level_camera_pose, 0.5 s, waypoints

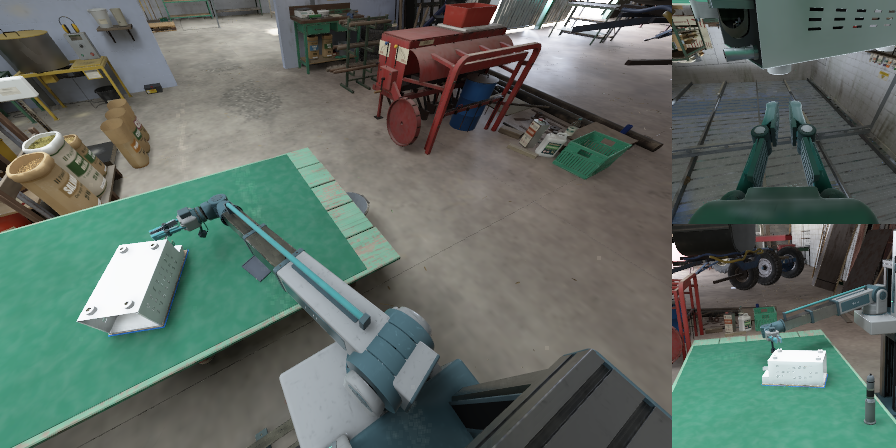R -629 621 482, -77 -2 -64, 64 2 -77, 11. Base. Head -28 50. Camera 806, 0 76 65, 100 0 0
R343655371423498436564502423011 B500500500 E500500

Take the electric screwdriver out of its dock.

R329650346440533427577502437011
